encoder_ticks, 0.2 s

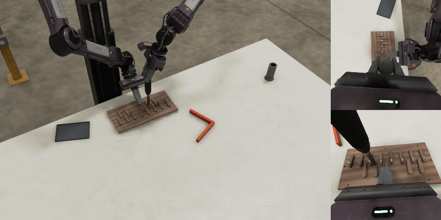R joints 49 6 -132 82 0 -76 -46, 359 9 36, 71 -3 -70, -4 -100 0, 0. L joints 48 39 -70 102 -69 -14 40, 389 35 206, -8 -44 -90, -99 16 1, 34. Torso joints 890. Base. Camera 1350 -427 1148, -59 34 -74, 50 86 0
2611,2112,547,2980,2044,1178,1523,0,2593,2490,1256,3212,1260,1894,2503,34,890,0,0,2048

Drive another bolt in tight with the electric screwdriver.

2607,2114,550,2973,2040,1188,1521,0,2591,2491,1254,3212,1265,1888,2499,0,889,0,0,2048
